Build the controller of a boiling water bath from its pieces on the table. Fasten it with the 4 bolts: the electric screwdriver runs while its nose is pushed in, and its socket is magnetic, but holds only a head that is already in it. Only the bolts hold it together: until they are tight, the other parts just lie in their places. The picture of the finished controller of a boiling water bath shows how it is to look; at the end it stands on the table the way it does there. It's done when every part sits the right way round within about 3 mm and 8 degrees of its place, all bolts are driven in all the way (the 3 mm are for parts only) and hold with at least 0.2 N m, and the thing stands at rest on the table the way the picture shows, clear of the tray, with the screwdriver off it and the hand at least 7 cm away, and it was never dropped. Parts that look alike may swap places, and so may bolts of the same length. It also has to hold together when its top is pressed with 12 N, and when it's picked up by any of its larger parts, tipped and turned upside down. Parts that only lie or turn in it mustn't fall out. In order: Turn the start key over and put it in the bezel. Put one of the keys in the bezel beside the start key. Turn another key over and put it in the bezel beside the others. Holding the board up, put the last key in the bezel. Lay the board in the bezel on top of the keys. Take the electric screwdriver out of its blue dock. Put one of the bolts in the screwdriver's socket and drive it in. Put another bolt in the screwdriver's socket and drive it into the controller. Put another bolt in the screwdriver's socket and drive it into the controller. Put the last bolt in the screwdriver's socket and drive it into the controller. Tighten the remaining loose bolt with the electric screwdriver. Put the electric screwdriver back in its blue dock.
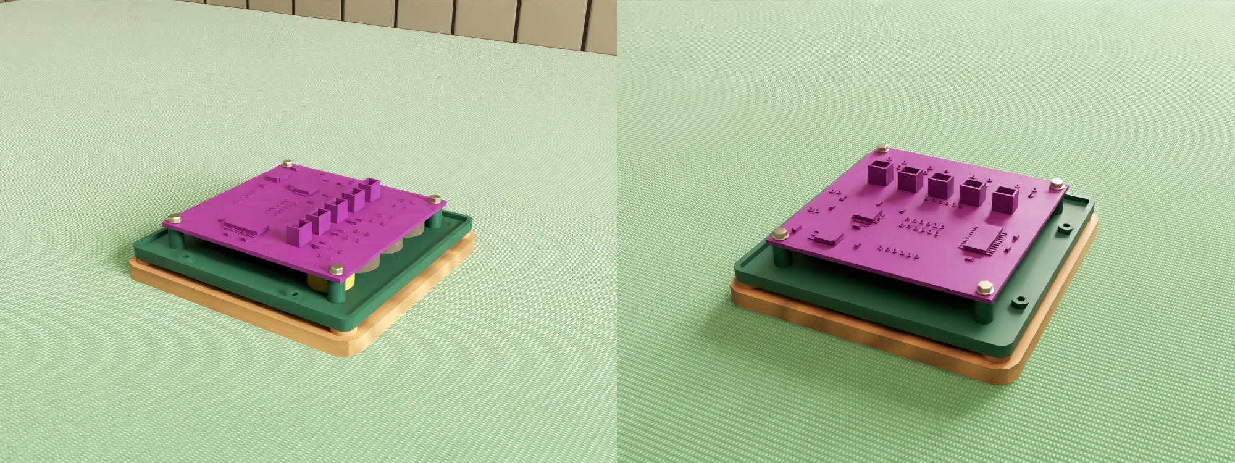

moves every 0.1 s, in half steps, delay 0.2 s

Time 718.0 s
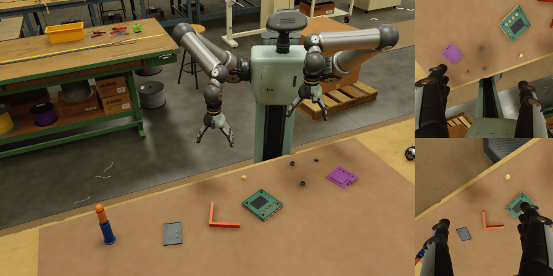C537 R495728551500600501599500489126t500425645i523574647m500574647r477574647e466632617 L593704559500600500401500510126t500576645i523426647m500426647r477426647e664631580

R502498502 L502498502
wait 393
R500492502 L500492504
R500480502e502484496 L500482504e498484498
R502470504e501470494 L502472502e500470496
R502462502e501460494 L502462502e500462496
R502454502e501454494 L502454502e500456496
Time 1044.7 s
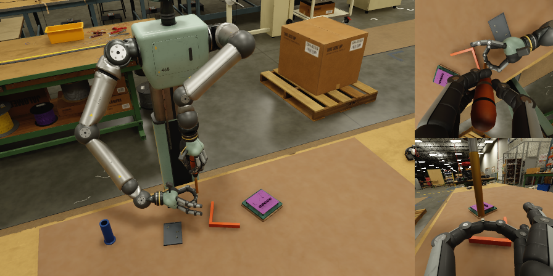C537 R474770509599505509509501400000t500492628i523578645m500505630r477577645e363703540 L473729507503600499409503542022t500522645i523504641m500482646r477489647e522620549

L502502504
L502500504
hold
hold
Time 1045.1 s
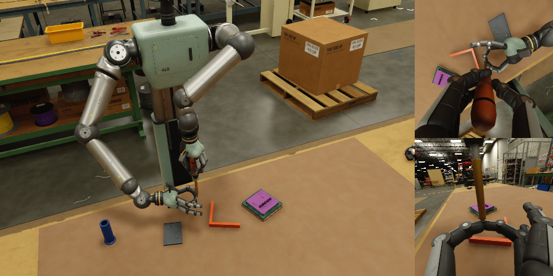C537 R474770509599505509509501400000t500492628i523578645m500505630r477577645e363703540 L473731507503600499409503542022t500522645i523504641m500482646r477489647e522621549

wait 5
L500498502
hold
L502498504
hold
Rt500508493 L503498506
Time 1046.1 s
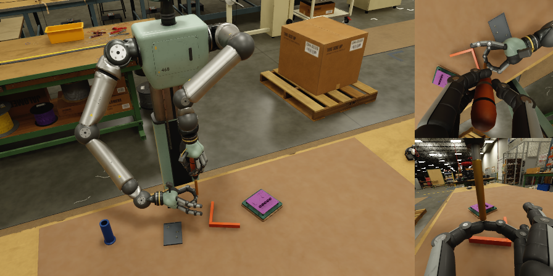C537 R474770508599505509509501400000t500492628i523578645m500505630r477577645e363703540 L473731507503600499409503542022t500522645i523504641m500482646r477489647e522621549

hold
L501498506
L498498504
L496498502
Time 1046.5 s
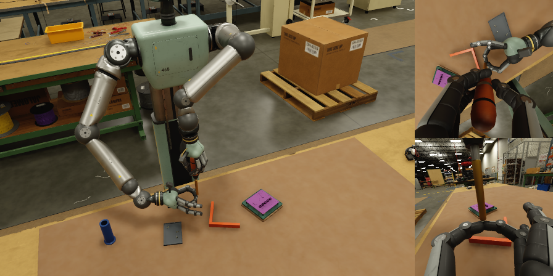C537 R474770509599505509509501400000t500492628i523578645m500505630r477577645e363703540 L473731507503600499409503542022t500522645i523504641m500482646r477489647e522621549

L498498500m500515495
L500498498
L504496498
L506496501
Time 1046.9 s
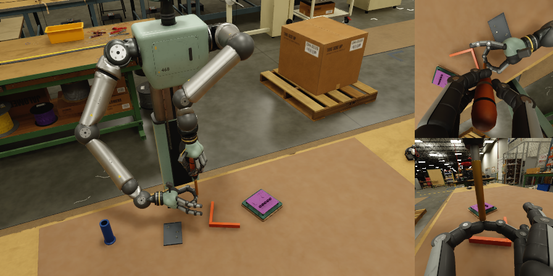C537 R474770509599505509509501400000t500492628i523578645m500505630r477577645e363703540 L473731507503600499409503542022t500522645i523504641m500482646r477489647e521621549

L508498503
L507498507
L503498508
L499498506
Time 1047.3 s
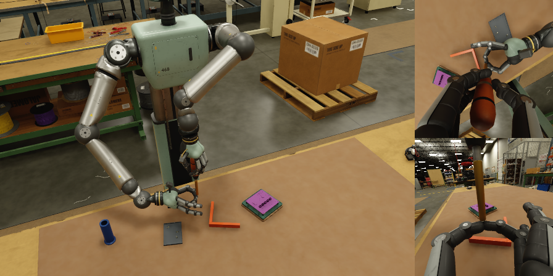C537 R474770509599505509509501400000t500492628i523578645m500505630r477577645e363703540 L474731506503600499409503542022t500522645i523504641m500482646r477489647e522621549

Rm500492497 L496498504500490500500
L500498502500474500500
L502498502500464500500
L504496502500462500500
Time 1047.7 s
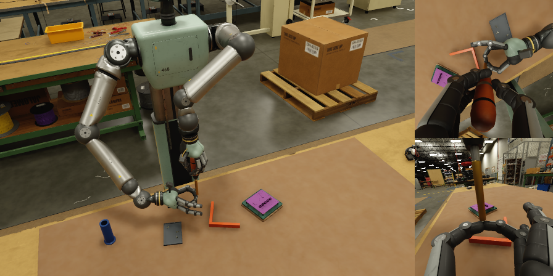C537 R474770509599505509509501400000t500492628i523578645m500505630r477577645e363703540 L473731507503600499407503536022t500522645i523504641m500482646r477489647e522622549

Rt500507494i500501500m500495498r500501500 L504496504500462500500
Rt500504497i500503499m500498499r500504499 L502498504498462500500
Ri500506497m500497499r500506497 L502498504500462500500
Rt500504496i500506497m500496498r500506497 L504498504500462500500
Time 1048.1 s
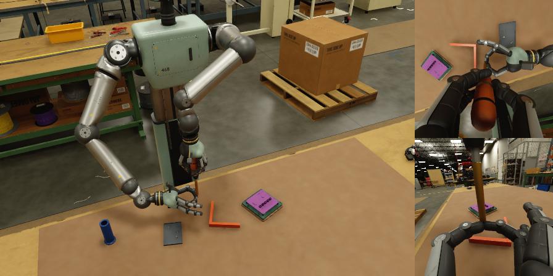C537 R474770508599505509509501400000t500492628i523578645m500505631r477578645e363703540 L474731507503600500400503508022t500522645i523504641m500482646r477489647e523624548

Rt500505496m500495498 L504498502500462500500
Rt500506495m500493497r500502499 L504498504500462500500
Rt500507495i500500501m500492496r500499500 L502498504
Ri500498501m500491496r500498501 L500498504500506500500
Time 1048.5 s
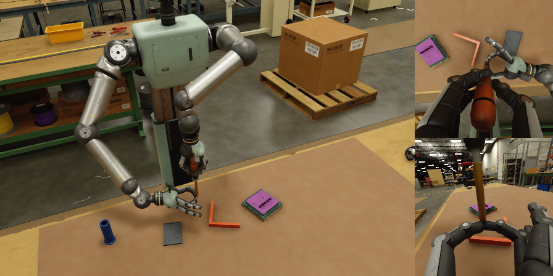C537 R474770509599505509509501400000t500492628i523584642m500506631r477585642e363703540 L474731507503600501402503479022t500522645i523504641m500482646r477489647e524627548

Rt500505498i500497502m500489493r500497501 L498498504500506500500
Ri500497501r500497501 L500498504500484500500
Rt500506497i500497501m500490493r500497502 L502498504500468500500
Ri500497501m500489493r500498501 L504498504498462502500m500515494
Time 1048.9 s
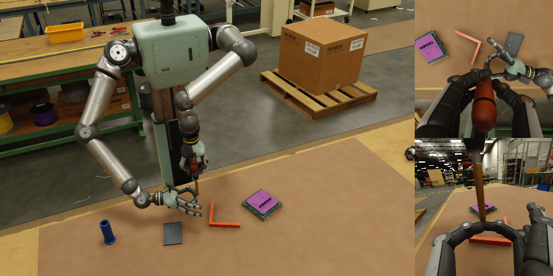C537 R474770509599505509509501400000t500493628i523583643m500504630r477582643e363703540 L475732507504600501403504474022t500522645i523504641m500482646r477489647e524628548

Ri500497501r500498501 L504498504498460502500
Ri500498501r500498501 L505498506500462500500
Rt500507496 L503498506500462500500
Rr500499501 L502496504500462500500
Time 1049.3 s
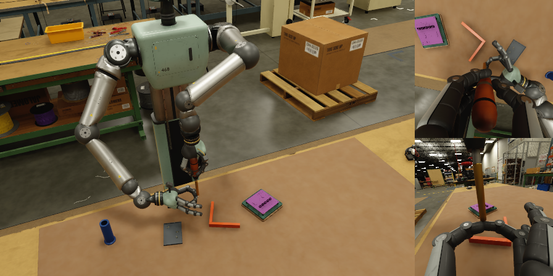C537 R474770508599505509509501400000t500493628i523579644m500504630r477579644e363703540 L475732507503600501415503448022t500522645i523504641m500482646r477489647e526630548

L502496504500462500500
L503498506500462500500
Rr500499500
L500498502500506500500
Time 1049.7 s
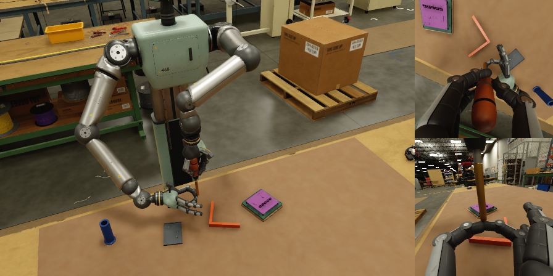C537 R474770509599505509509501400000t500493628i523578645m500504630r477578645e363703540 L475732508503600502433504426022t500522645i523504641m500482646r477489647e527632548

L500498502498520500500
L500498502498520500500
L500498504500512500500
hold
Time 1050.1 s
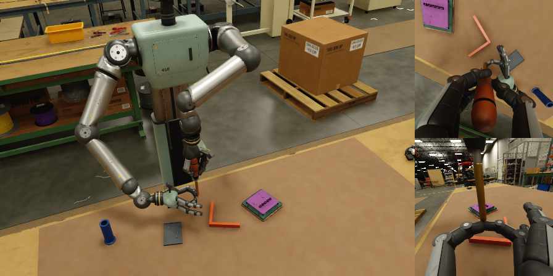C537 R474770508599505509509501400000t500493628i523578645m500504630r477577645e363703540 L475732508503600502431503428022t500522645i523504641m500482646r477489647e527633548

hold
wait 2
Le508528499
Rt500505497m500491494
Rt500504498m500493496
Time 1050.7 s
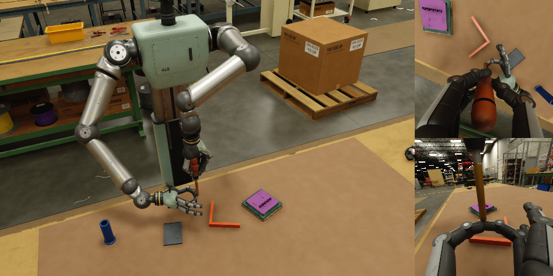C537 R474770509599505509509501400000t500493628i523578645m500504630r477577645e363703540 L475732508503600502428504430022t500522645i523504641m500482646r477489647e527632548

Rt500503499m500494497
Rt500502499i500501500m500495497r500501499
Ri500503499m500496497r500503498
Ri500505498m500496498r500506498
Ri500506497m500497498r500507497 L502498502
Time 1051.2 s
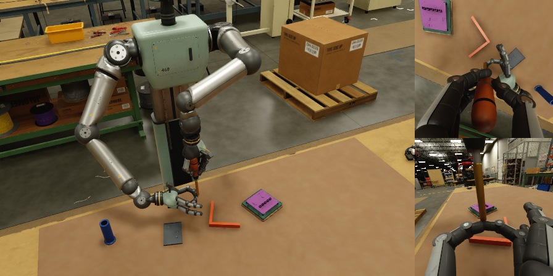C537 R474770509599505509509501400000t500493628i523579645m500504631r477578645e363703540 L475732508503600502429504430022t500522645i523504641m500482646r477489647e528636548

Ri500506497r500507497
Rt500501499i500506496r500506497
Rt500501500i500505497r500505497 L500494504e498492500
Ri500504497r500503498e508498495 L500490504e496484500
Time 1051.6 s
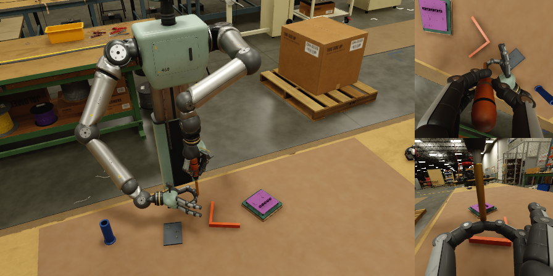C537 R474770508599505509509501400000t500493628i523586642m500504631r477586641e363703540 L475732507503600502428504430022t500522645i523504641m500482646r477489647e528636548

Ri500503498r500503498 L500488504e496480500
Ri500503498 L500486504500506502500e494474501
Rm500497498 L500484504500518502500e490468501
Rr500501499 L498484504500528500500e488466503
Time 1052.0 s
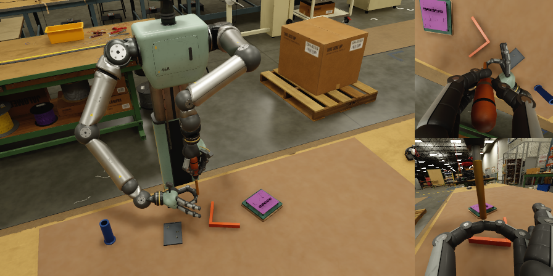C537 R474769508599505509509501400000t500493628i523590639m500504631r477590639e364703540 L475731508503600502428504430022t500522645i523504641m500482646r477489647e528633548

Rr500501499 L497488508500534500500
L495490511500536500500
Rr500501499 L497492508498536502500
L499496508500528500500
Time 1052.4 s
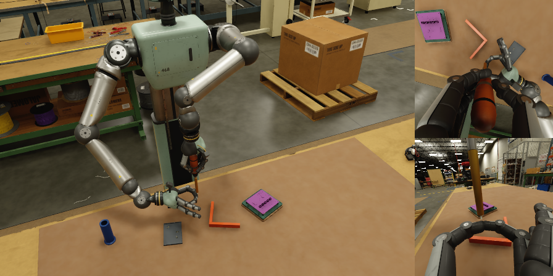C537 R474770509599505509509501400000t500493628i523592637m500504631r477592638e363703540 L475728508503600502415504448022t500522645i523504641m500482646r477489647e526626549

Ri500501499 L501496506500512500500
hold
hold
hold
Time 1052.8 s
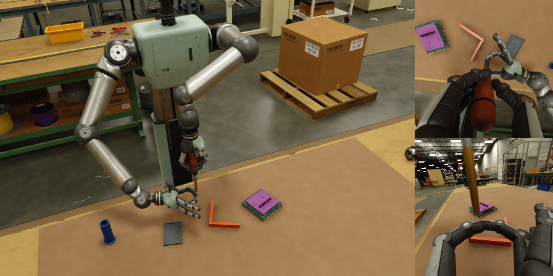C537 R474770509599505509509501400000t500493628i523592637m500504631r477592637e363703540 L474728509503600501407503462022t500522645i523504641m500482646r477489647e525624549

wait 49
R498498502 L502496504
R486498501 L511488505
R472498501 L523482508
R463498496500500504500t500499500i500502499m500499499r500503498 L545494511
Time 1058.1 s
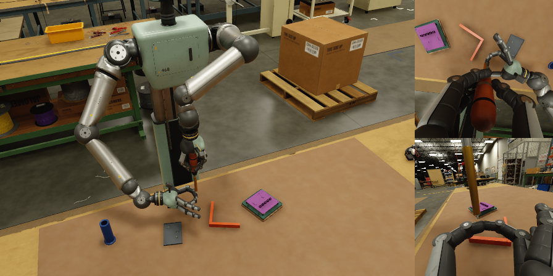C537 R474770508599505509509501400000t500493628i523593637m500504631r477592637e363703540 L474728509503600501408503462022t500522645i523504641m500482646r477489647e526624549

R463498490503502510500t500497500i500506496m500504499r500507495 L568514517
R470500481509504525500t500494501i500509493m500507500r500509493 L587524519
R477504472515508545500r500507494 L593526520
R480506466518512554500t500496500 L593526520
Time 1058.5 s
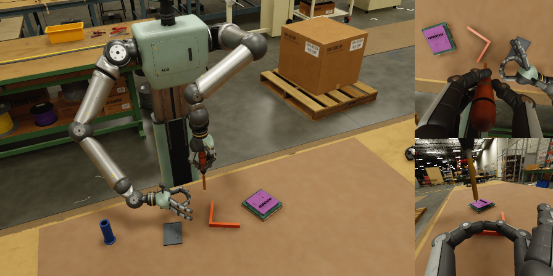C537 R466770507599510508508504400000t500491628i523597634m500506630r477597634e358700540 L486728511503600501408503462022t500522645i523504641m500482646r477489647e534623551

R478510464518516558500t500498500i500502498e484436462 L593526520e561506528
R478512462519518560500 L594526518502500500500
R478510462517520561500 L594526518
R480512464514522559500 L588528519
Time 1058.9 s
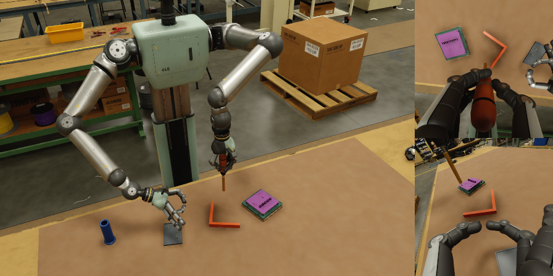C537 R461773498588548503493518402006t500487629i523602629m500511631r477602629e351687534 L506735515503600501408503462022t500522645i523504641m500482646r477489647e549625557

R484510462512526559500 L580528518
R486510463508528559500 L562528515
R486512463506528560500e575506464 L539530512
R486516467506528556500e586528475 L523532508
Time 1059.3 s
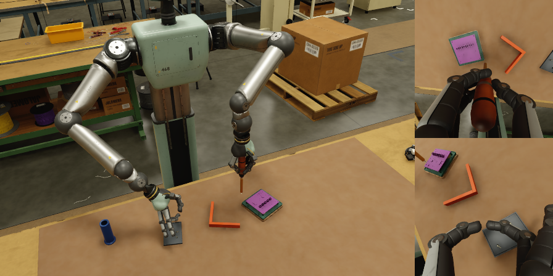C537 R456777491563578497470521407007t500487629i523602629m500511631r477602629e355679526 L523741518503600502408503462022t500522645i523504641m500482646r477489647e560628564

R491518475503526550500e594556494 L511532507
R494522481500522540500e589564509 L504530504
R495530488501516528500e575546508 L500526504
R495538490500510516500e555532506 L500516504
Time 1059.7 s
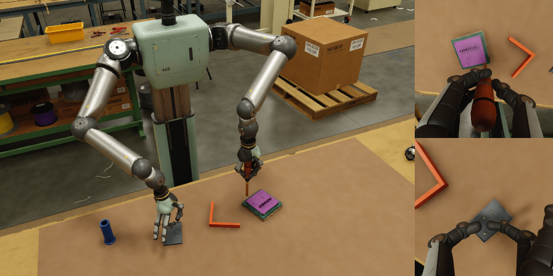C537 R452781482522597490444505417007t500487629i523602629m500511631r477602629e371685521 L529749519503600502408504462022t500522645i523504641m500482646r477489647e563632566

R497546492e538530512
R496544496500500502500e526528515 L498498502
R498534500
R500520502 L498496502500500502500
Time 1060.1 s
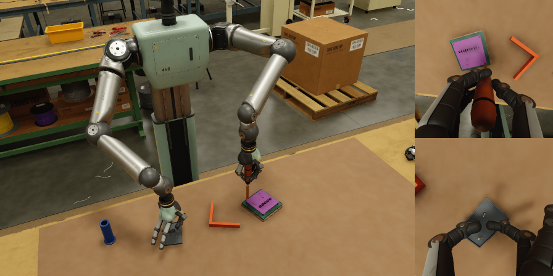C537 R451789479511599490439499421007t500487629i523602629m500511631r477602629e382693524 L529753520503600502408504462022t500522645i523504641m500482646r477489647e563635565

hold
hold
R498498502
hold
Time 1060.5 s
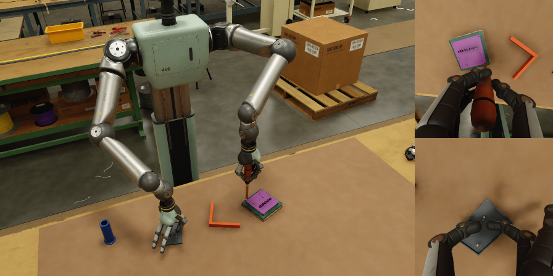C537 R451794479511599490439499421007t500487629i523602629m500511631r477602629e384696525 L529753519502600502408503462022t500522645i523504641m500482646r477489647e563635566

hold
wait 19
L500500502
L500504504
L500504504500500498500
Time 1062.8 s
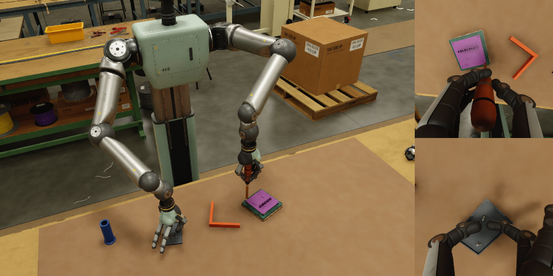C537 R451794479511599490439499421007t500487629i523602629m500511631r477602629e384696525 L529753519502600502408503462022t500522645i523504641m500482646r477489647e563635566

L500500504
hold
hold
hold
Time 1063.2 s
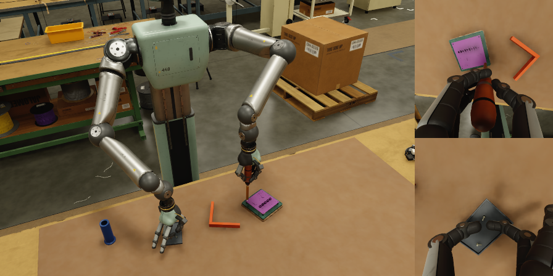C537 R451794479511599490439499421007t500487629i523602629m500511631r477602629e384696525 L529754520503600502408504462022t500522645i523504641m500482646r477489647e563636565

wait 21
L498498502
hold
L498498500
L498498500
L498500502
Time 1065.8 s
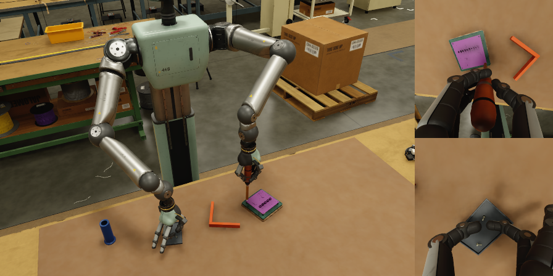C537 R451794479511599490439499421007t500487629i523602629m500511631r477602629e384696525 L529754520503600502408504462022t500522645i523504641m500482646r477489647e563636565

hold
hold
L500498502
L500500502
L498502502
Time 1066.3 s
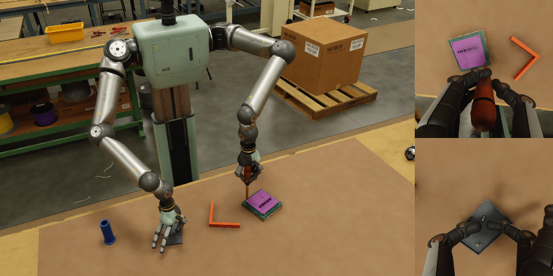C537 R451794479511599490439499421007t500487629i523602629m500511631r477602629e384696525 L529755519503600502408504462022t500522645i523504641m500482646r477489647e562636565

hold
hold
L498498502
hold
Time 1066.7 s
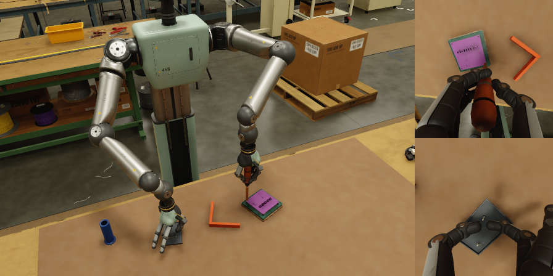C537 R451794479511599490439499421007t500487629i523602629m500511631r477602629e384696525 L529755519503600502408504462022t500522645i523504641m500482646r477489647e562637565

L500498502
L500498502
L500500502
hold
L500500502
hold
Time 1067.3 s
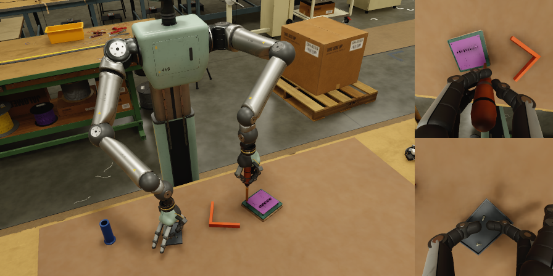C537 R451794479511599490439499421007t500487629i523602629m500511631r477602629e384696525 L529756519503600502408504462022t500522645i523504641m500482646r477489647e562637565

L500500504
hold
hold
L498496502
hold
hold
L500498502
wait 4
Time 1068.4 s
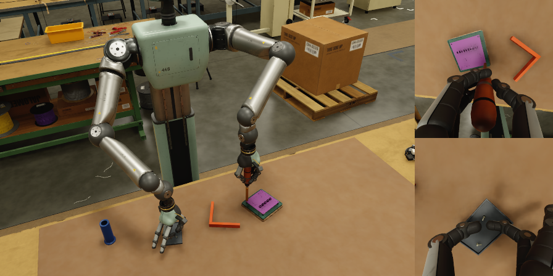C537 R451794479511599490439499421007t500487629i523602629m500511631r477602629e384696525 L529756519503600502408504462022t500522645i523504641m500482646r477489647e562637565

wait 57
L500502502
L500508504
L498512504
L498512504m500515494
L500510504
hold
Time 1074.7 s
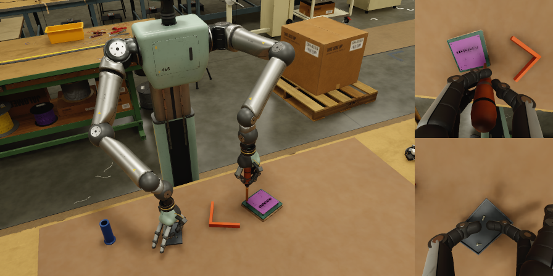C537 R451794479511599490439499421007t500487629i523602629m500511631r477602629e384696525 L529757519503600502408504462022t500522645i523504641m500483646r477489647e562638564

L502508504
hold
hold
hold
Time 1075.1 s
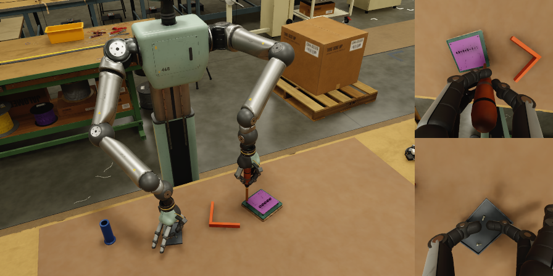C537 R451794479511599490439499421007t500487629i523602629m500511631r477602629e384696525 L529757519503600502408503462022t500522645i523504641m500483646r477489646e562638564

hold
L500508504
hold
hold
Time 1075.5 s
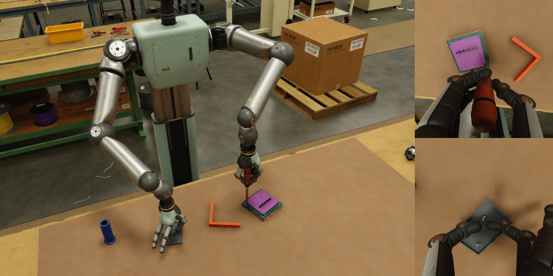C537 R451794479511599490439499421007t500487629i523602629m500511631r477602629e384696525 L529757519503600502408503462022t500522644i523504641m500483646r477489646e562638564

L501508506
L501506506
L500502504
L500496504
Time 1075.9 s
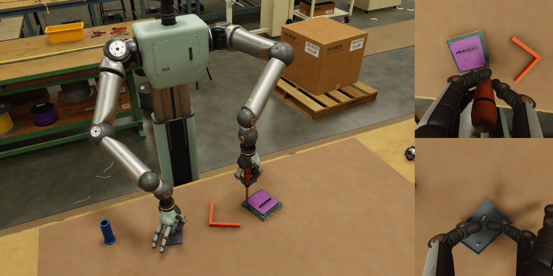C537 R451794479511599490439499421007t500487629i523602629m500511631r477602629e384696525 L529757519503600502408503462022t500522644i523504641m500483646r477489646e562639564

L500496504
L500496504
hold
hold
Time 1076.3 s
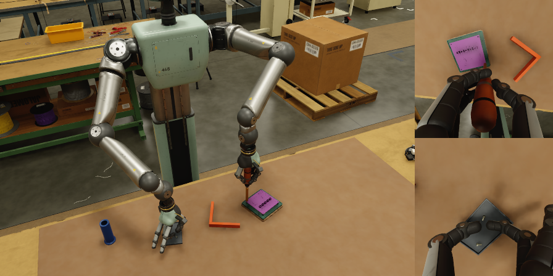C537 R451794479511599490439499421007t500487629i523602629m500511631r477602629e384696525 L529757519503600502408503462022t500522644i523504641m500482646r477489646e562638564

hold
hold
hold
hold
hold
hold
hold
hold
hold
hold
hold
hold
hold
Lr500516493
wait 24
L496500504498500498500
L493500507496500496500
L489500511495500492500
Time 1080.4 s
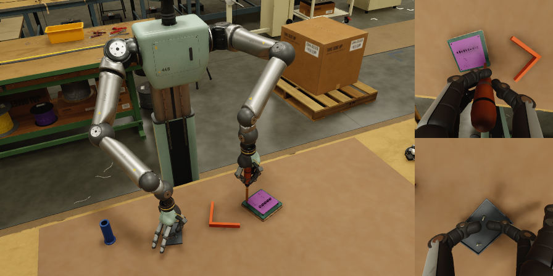C537 R451794479511599490439499421007t500487629i523602629m500511631r477602629e384696525 L529756519503600502408504462022t500522644i523504641m500482646r477489647e562638565

L487500513493500491500e493510495
L483500514491500487500
L480502516490500485500e487518489
L480504516488500485500
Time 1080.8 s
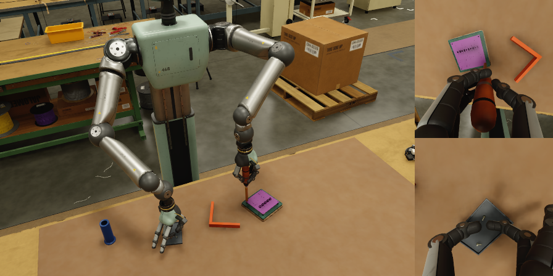C537 R451794479511599490439499421007t500487629i523602629m500511631r477602629e384695525 L527756521508600498408507462022t500522644i523504641m500482646r477489647e561638564

L480504516488500485500
L480504516488500485500
L480504516490500485500
L482506516490500485500
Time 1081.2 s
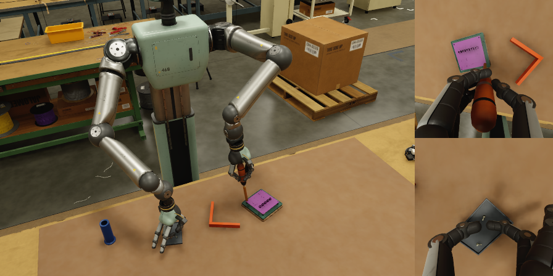C537 R451794479511599490439499421007t500487629i523602629m500511631r477602629e384696525 L523757524519598490409513461022t500522644i523504641m500482646r477489647e558640562

L482506516491500487500
L485504514491500489500
L489502509493502491500
L495498507495500494500
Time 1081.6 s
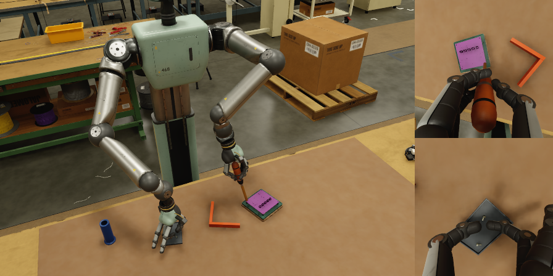C537 R451794479511599490439499421007t500487629i523602629m500511631r477602629e384696525 L519758526529594483411520460022t500522644i523504641m500482646r477489647e551642557

L498494504
L500488504
L500482504
L500486504
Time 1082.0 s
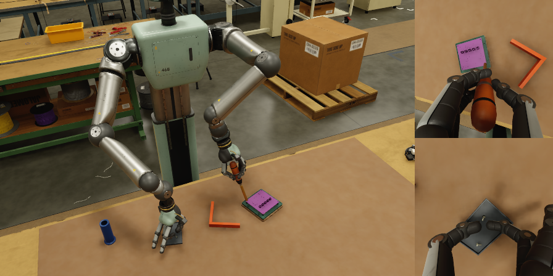C537 R451794479511599490439499421007t500487629i523602629m500511631r477602629e384696525 L518758527533592480412523459022t500522644i523504641m500482646r477489647e547643555

hold
L500496502
hold
hold
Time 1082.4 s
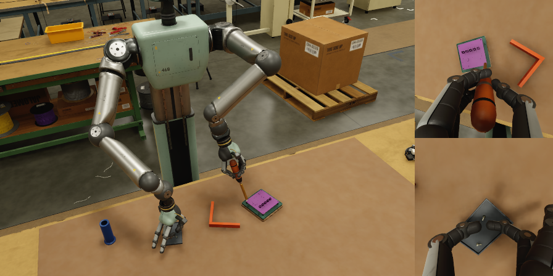C537 R451794479511599490439499421007t500487629i523602629m500511631r477602629e384696525 L518756528533592480412522459022t500522644i523504641m500482646r477489647e548642555

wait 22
Lm500515495
hold
Lr500517492
hold
Lm500515494
